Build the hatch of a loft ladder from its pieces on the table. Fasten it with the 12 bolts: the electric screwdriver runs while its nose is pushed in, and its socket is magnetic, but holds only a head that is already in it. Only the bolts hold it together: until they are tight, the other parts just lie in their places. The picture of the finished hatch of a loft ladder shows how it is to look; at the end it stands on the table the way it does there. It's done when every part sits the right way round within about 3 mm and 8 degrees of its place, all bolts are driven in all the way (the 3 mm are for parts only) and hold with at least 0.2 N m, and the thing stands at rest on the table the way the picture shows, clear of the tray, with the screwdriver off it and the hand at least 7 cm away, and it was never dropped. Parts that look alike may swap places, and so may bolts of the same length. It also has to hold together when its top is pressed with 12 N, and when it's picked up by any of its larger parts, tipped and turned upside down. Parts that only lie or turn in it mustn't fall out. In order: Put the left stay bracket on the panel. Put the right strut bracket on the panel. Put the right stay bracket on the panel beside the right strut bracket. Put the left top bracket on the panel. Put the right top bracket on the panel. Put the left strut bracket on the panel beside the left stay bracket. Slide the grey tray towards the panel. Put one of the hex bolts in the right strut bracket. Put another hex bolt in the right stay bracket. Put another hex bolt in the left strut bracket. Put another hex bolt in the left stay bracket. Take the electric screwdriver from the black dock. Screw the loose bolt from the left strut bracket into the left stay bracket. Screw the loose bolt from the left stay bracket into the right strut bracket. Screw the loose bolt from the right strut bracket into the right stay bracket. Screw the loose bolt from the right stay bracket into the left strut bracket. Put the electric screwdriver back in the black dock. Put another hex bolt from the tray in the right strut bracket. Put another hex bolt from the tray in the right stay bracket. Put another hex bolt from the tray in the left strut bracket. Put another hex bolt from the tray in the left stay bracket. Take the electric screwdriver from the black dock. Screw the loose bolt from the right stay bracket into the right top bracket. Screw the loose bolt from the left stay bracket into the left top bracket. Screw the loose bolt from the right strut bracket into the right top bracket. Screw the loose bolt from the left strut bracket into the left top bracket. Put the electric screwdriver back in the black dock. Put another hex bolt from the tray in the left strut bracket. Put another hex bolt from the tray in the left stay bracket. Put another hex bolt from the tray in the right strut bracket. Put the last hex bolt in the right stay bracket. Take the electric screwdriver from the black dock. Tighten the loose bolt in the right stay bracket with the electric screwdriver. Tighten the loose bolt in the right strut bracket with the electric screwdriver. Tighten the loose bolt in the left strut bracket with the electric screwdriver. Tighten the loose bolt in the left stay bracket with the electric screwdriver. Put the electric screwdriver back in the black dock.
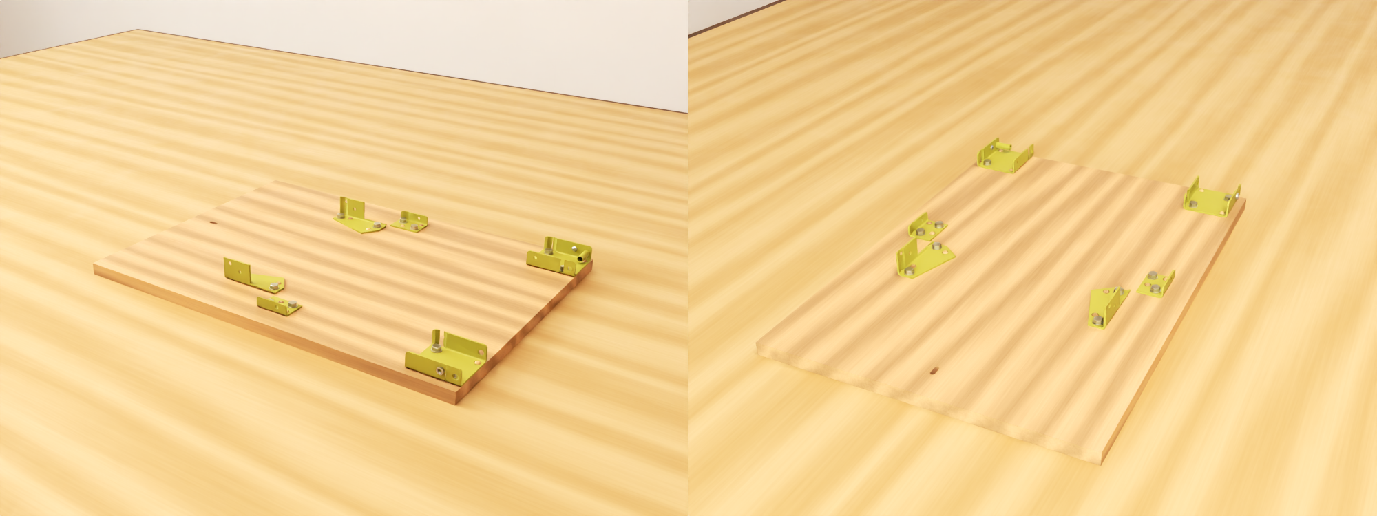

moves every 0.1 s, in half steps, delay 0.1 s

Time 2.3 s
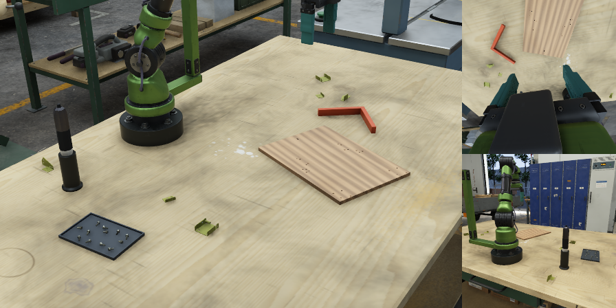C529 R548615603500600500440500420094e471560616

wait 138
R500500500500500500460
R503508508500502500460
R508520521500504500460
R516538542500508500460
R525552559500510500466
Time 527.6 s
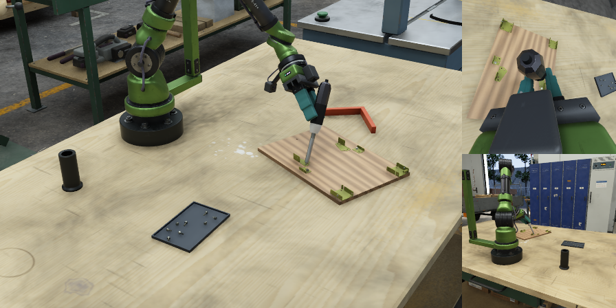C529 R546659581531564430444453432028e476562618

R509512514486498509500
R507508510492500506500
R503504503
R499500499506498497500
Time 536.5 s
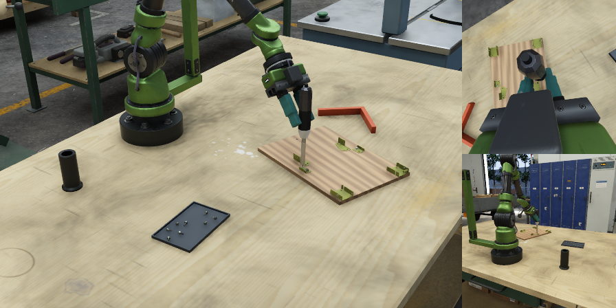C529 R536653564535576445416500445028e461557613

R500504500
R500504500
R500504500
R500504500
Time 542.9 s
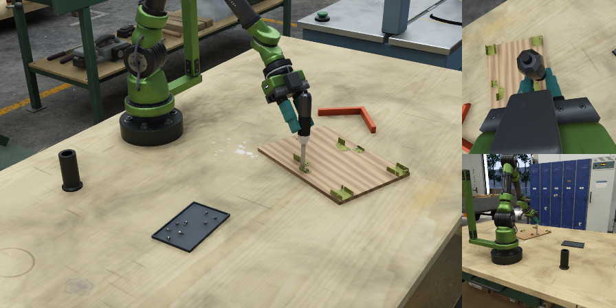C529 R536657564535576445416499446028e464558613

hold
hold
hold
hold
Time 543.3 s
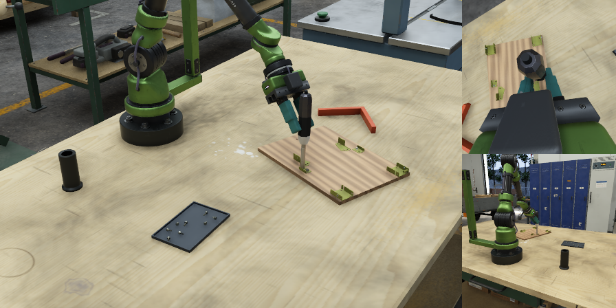C529 R536657564535576445416500445028e464558613

R500508500
hold
hold
hold
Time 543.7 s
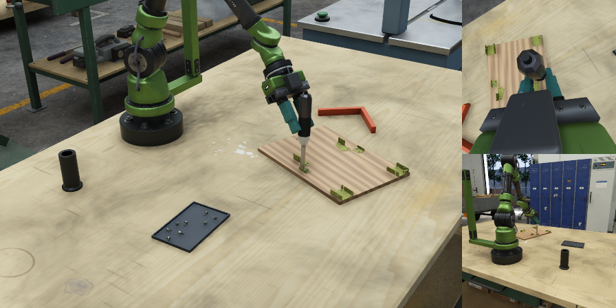C529 R536657564535576445416500446028e464558613

hold
hold
hold
hold
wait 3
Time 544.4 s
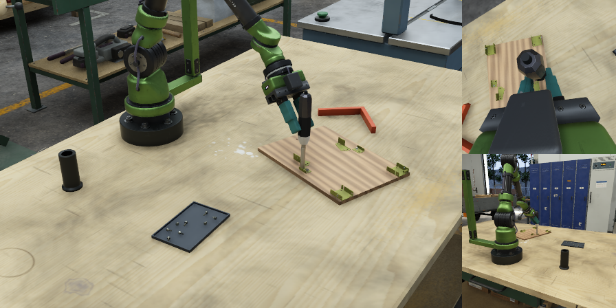C529 R536657564535576445416500446028e464558613

hold
hold
hold
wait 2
R501506501
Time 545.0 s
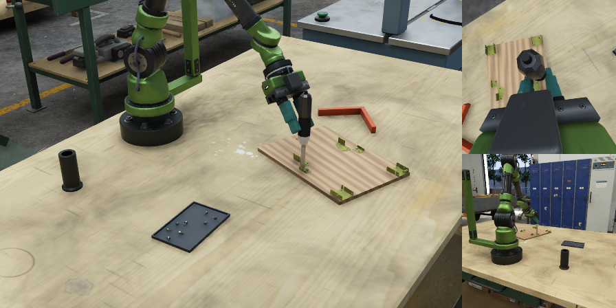C529 R536657564535576445416500446028e464558613

R501504501
R501502501
R501500501
R501500501
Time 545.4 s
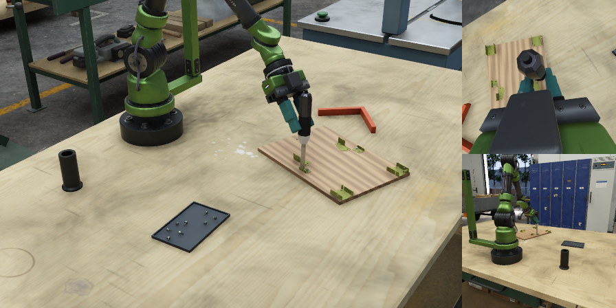C529 R536657564535576445416499446028e464558613

R501500501
hold
hold
hold
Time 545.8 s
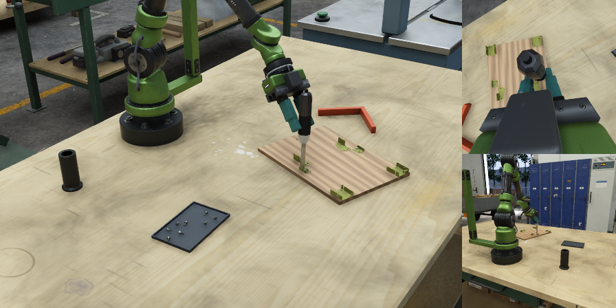C529 R536657564535576445416499446028e464558613

hold
hold
hold
hold
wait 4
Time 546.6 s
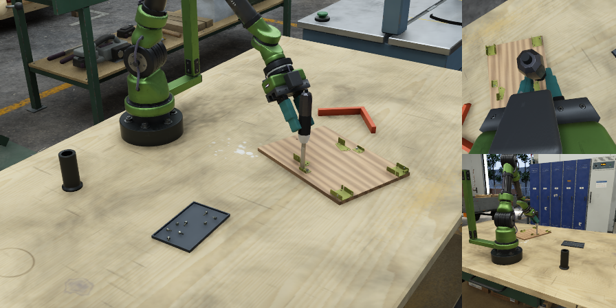C529 R536657564535576445416499446028e464558613

hold
hold
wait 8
R503502500500500500500
R509502503496500507500
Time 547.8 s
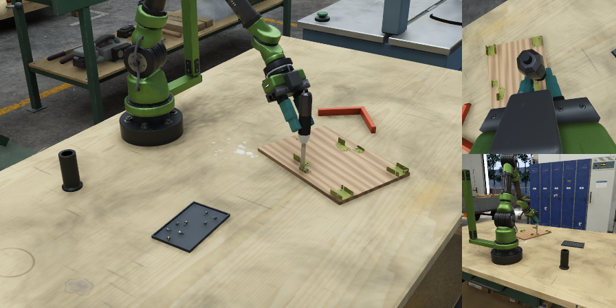C529 R536657564535576445416499446028e464558613

R514502508492500514500
R519504509487500520500
R522504512484498523500
R523506513482498525500
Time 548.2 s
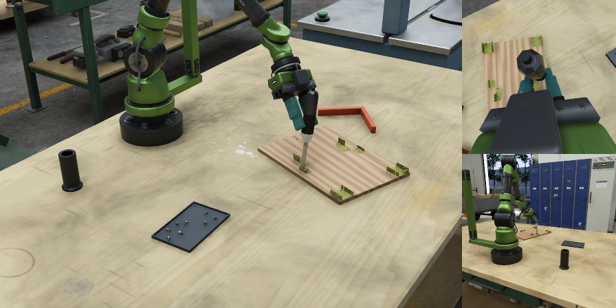C529 R539657566527575440417487446028e469560613

R522508515484500526500
R520510513484500523500
R516508512488500519500
R510506507495500511500
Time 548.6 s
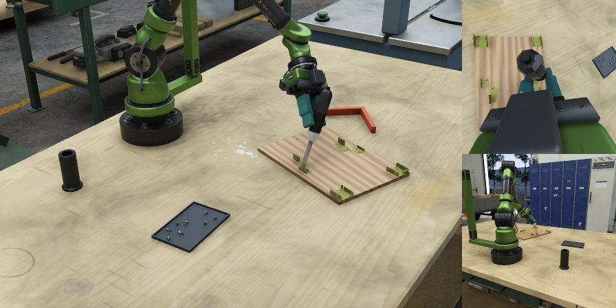C529 R544658569512571430422464449028e480565614

R506502503499500504500
R503498503
R501494501
R500488500503500497500
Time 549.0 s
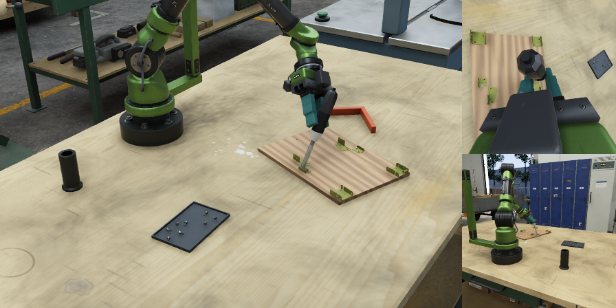C529 R546659570508569428424458451028e483567615

R500482497503500494500
R497478497507500490500
R494478497507502487500
R494486495502508489500
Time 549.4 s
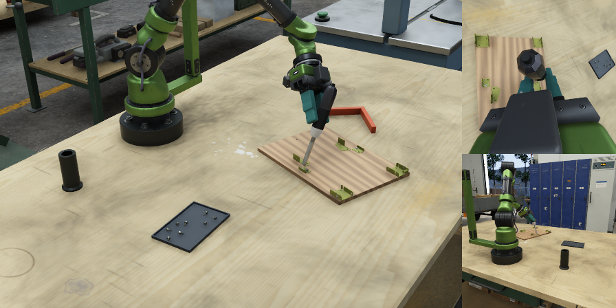C529 R545655570512571430422463449028e479564615

R496494493500516492500
R494496492498528487500
R493494490498538482500
R490494488501542479500
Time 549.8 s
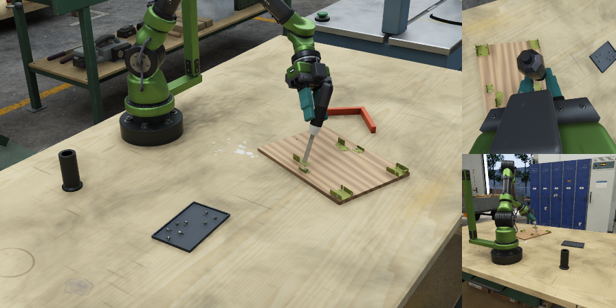C529 R544654568509571430413471459028e479564615

R488494486501542479500
R485496486502544477500
R485496489505544477500
R484496488505544477500
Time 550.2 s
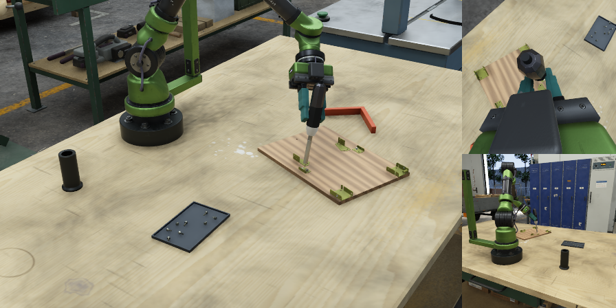C529 R541653566497571429401486490028e481565614

R484498488506544479500
R483498486508542477500
R480498487509542476500
R480500487511542477500
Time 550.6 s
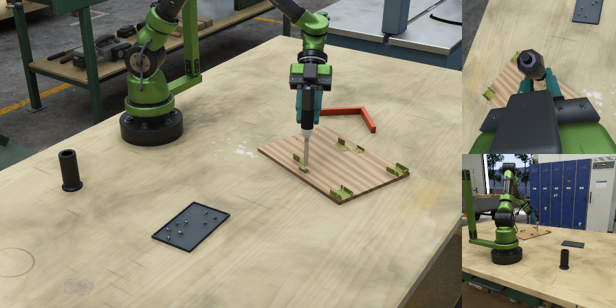C529 R538653563487576436403503523028e481566612

R480502489512540478500
R483502492509534481500
R489500495507524487500
R494500497504514493500
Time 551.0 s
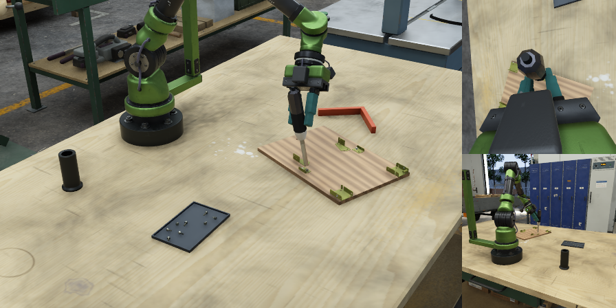C529 R534653561483583447416515551028e479565610

R499500499501506496500
hold
hold
hold
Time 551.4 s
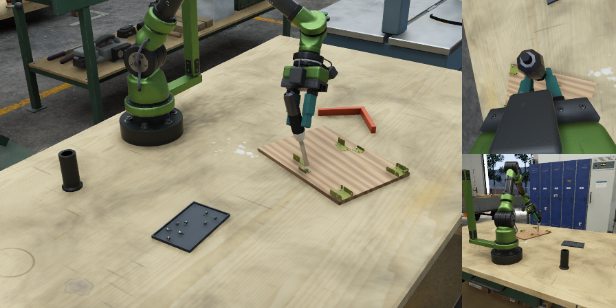C529 R533653560483585450420518557028e479565609

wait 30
R500502500e500502492
R501506501
R501508501
R501506501
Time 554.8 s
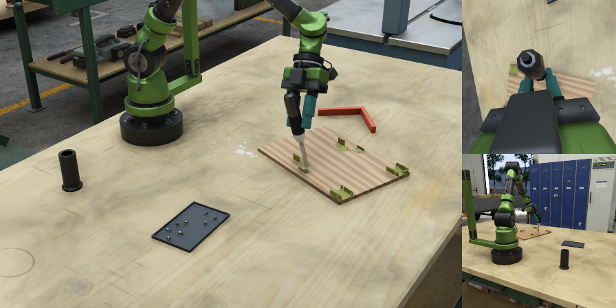C529 R533654560483585450420518557028e479565608

R501506501
R501504501
R501504501
R500502500
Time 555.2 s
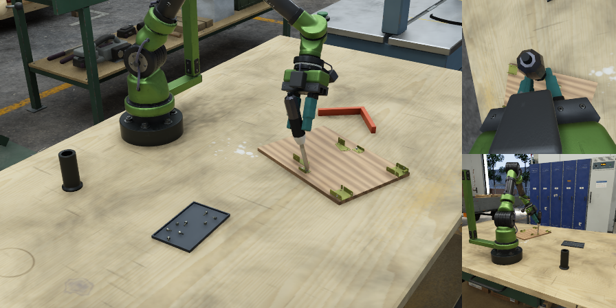C529 R533656560483585450420518557028e480565608

R500502500
hold
R500500500
R497500500
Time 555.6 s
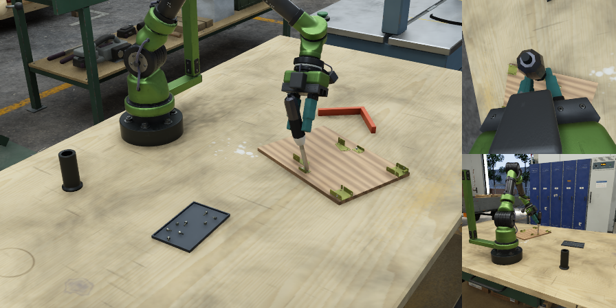C529 R533656560483585450420517557028e480566608

hold
hold
hold
hold
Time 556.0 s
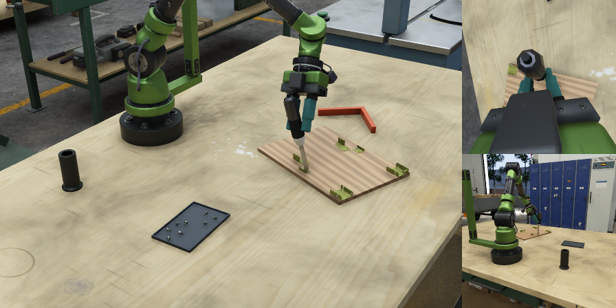C529 R533656560483585450420518557028e480565608

hold
hold
hold
hold
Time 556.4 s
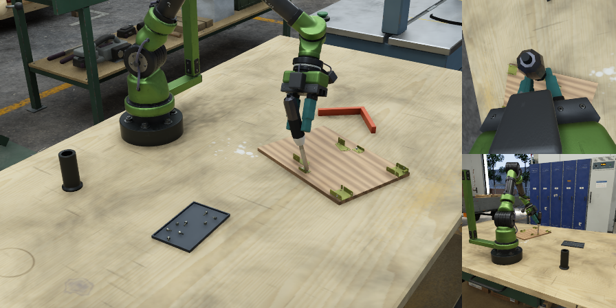C529 R533656560483585450420518557028e480565608

hold
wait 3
R496502499501500499500
R489504495507498490500
R480508492511498480500
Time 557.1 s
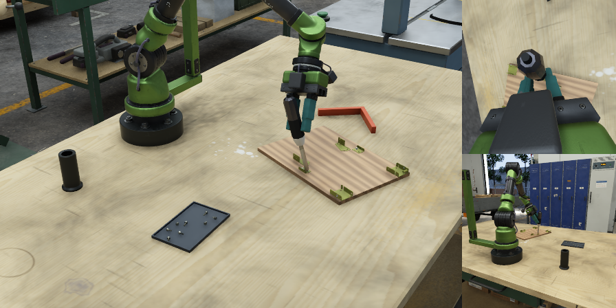C529 R533656560484585450420518557028e479565608

R476512491510500474500
R474512492509500473500
R477512492508500474500
R479512494506500479500
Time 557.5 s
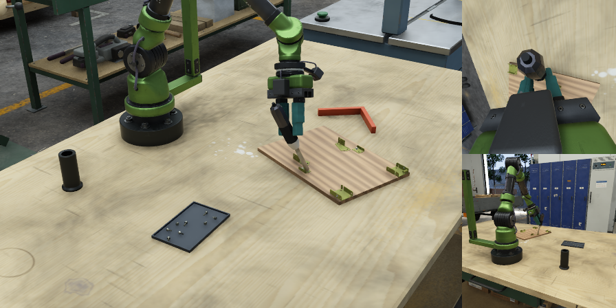C529 R528658558502590457424530558028e469560607

R484510496504500484500
R489506498501500490500
R497502500501500499500
R504498501499500507500
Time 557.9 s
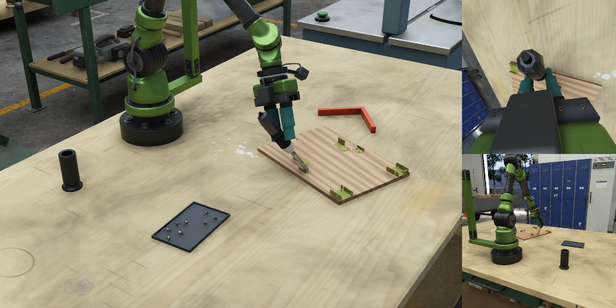C529 R524661557516590460429539559028e463558608

R509494503498500514500
R510492504496500516500
R510492504498500514500
R506492503496500510500
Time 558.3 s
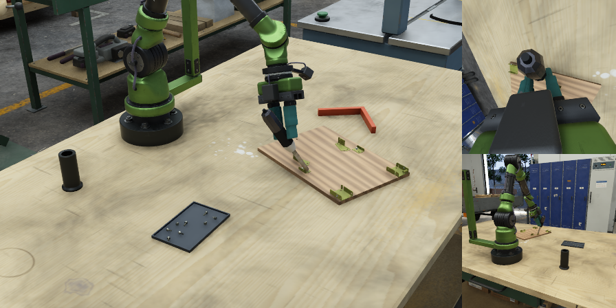C529 R526659558509591459426534559028e466559608

hold
R499494499
R496492499501500501500
R496492499
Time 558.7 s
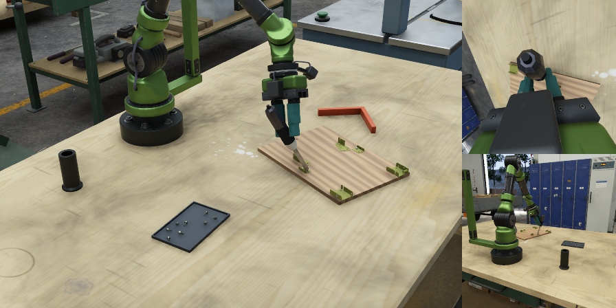C529 R527658558505590457425532558028e467560608

R496492499
R496488499
R496486499
R494486497
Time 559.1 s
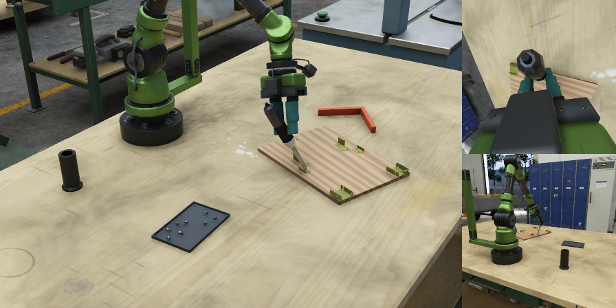C529 R526657558505591458425531558028e465559608

R496488499
R494492500
hold
R500498500
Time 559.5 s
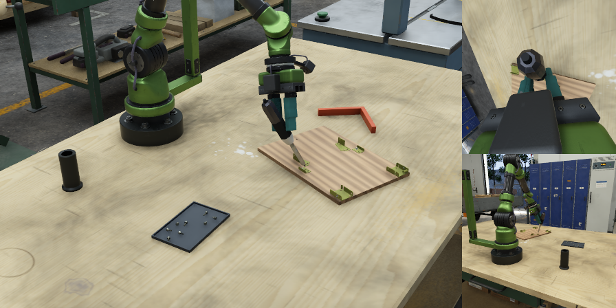C529 R525654558505591458425531558028e464558609

hold
hold
hold
hold
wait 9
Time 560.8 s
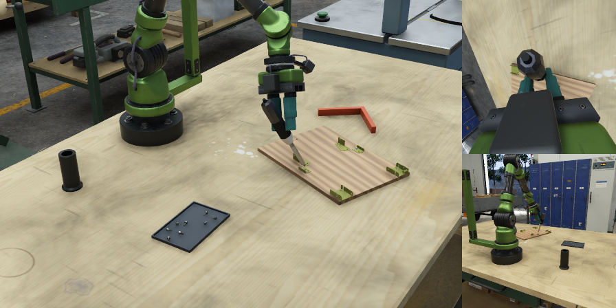C529 R525654558505591458425531558028e464558609

hold
hold
hold
hold
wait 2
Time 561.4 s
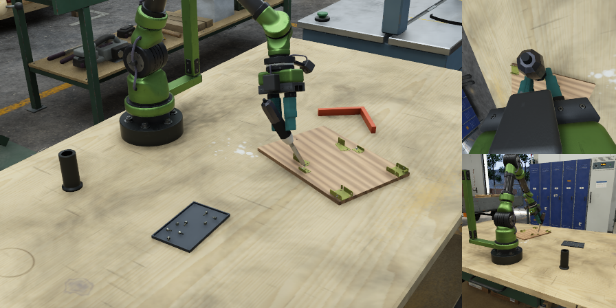C529 R525654558505591458425531558028e464558609

hold
hold
hold
hold
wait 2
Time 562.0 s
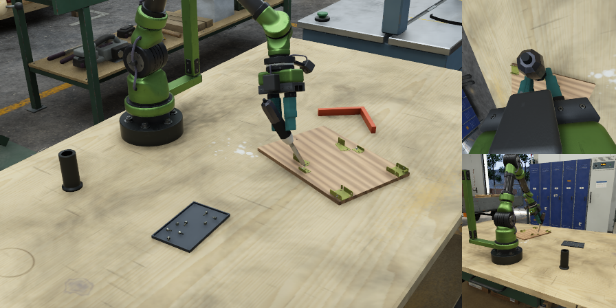C529 R525654558505591458425531558028e464558609

hold
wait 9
R501498501
R509496505497494503500
R519494512495488509500
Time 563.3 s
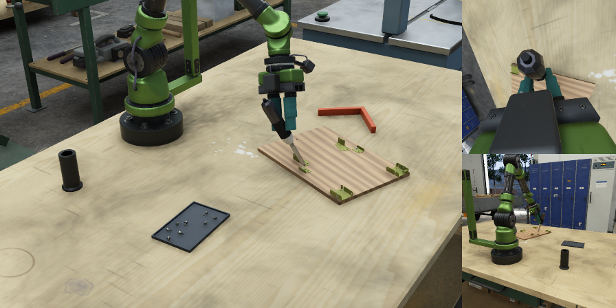C529 R525654558505591458425531558028e464558609

R535492522489478515500
R549490530487468520500
R556490539485462522500
R558490546484460520500
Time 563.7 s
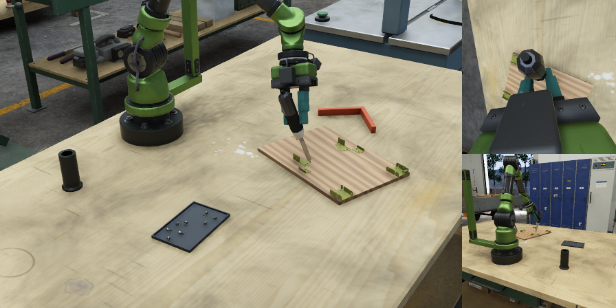C529 R533653563502587451412524540028e468560610

R555492549485458519500
R553494549486456517500
R551496551486456515500
R551496554485456513500
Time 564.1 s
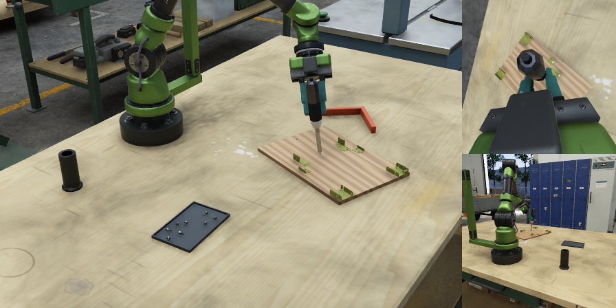C529 R545651574508582443401514506028e475562613

R548498554486456512500
R543500554489454509500
R538500553490454507500
R534500551492456506500
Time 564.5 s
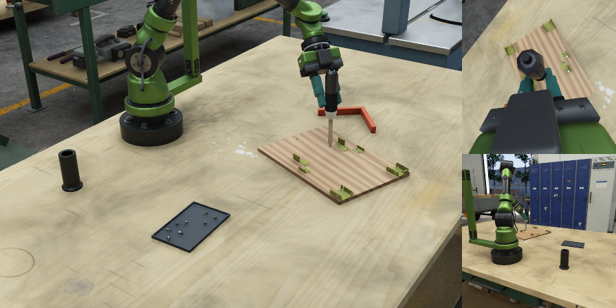C529 R556651586521577440404505472028e478564616

R530502544493462504500
R522502537493470502500
R512500522497482500500
R506498508500492500500
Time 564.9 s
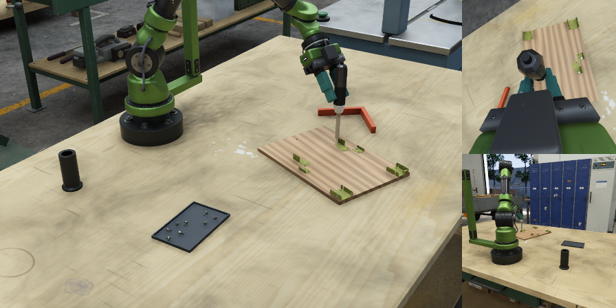C529 R561652595534575444415500448028e479564618

hold
hold
hold
hold
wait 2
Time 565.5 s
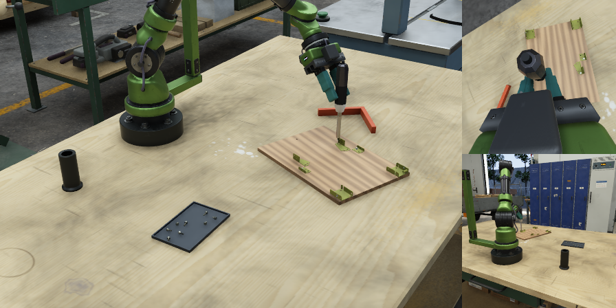C529 R562652595535575445416500446028e478564618

hold
hold
hold
hold
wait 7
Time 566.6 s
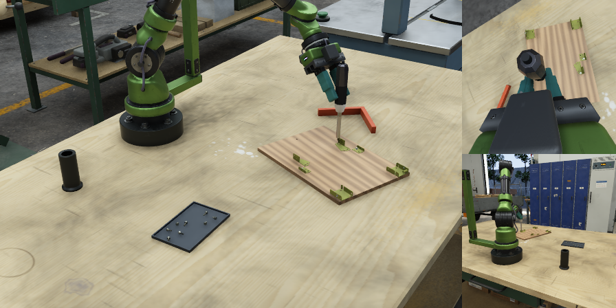C529 R562652595535575445416500446028e478564618

hold
hold
hold
hold
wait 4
